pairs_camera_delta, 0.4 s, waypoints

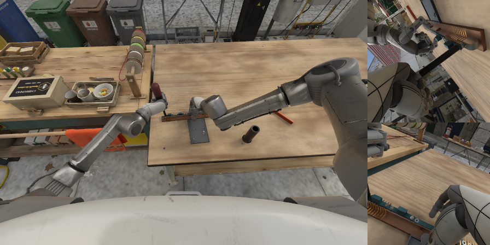R 40 -48 801, -26 53 81, -11 -85 52, 21, tips 16 25 122, 17 77 123, 7 47 80, -11 44 71. L -123 -144 737, -7 -80 59, -100 6 -5, 0, tips 23 -68 113, 22 -45 68, 6 -43 69, -10 -41 63. Base. Head 0 58. Camera 683, 0 -53 -85

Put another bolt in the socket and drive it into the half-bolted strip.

R: position x=+0 y=+0 z=+0 grip=+1 thumb thumb_x=-1 thumb_y=+0 thumb_z=+0 index index_x=+0 index_y=+0 index_z=+0 middle middle_x=-1 middle_y=+0 middle_z=+0 ring ring_x=+0 ring_y=+0 ring_z=+0 | L: position x=-22 y=+5 z=+4 rotation rx=+1.6 ry=+10.4 rz=-6.5 thumb thumb_x=+1 thumb_y=-3 thumb_z=-2 index index_x=-1 index_y=+0 index_z=-1 middle middle_x=-1 middle_y=-4 middle_z=-3 ring ring_x=+0 ring_y=-3 ring_z=-2 | base forward=+0 left=+0 turn_left=+0.0
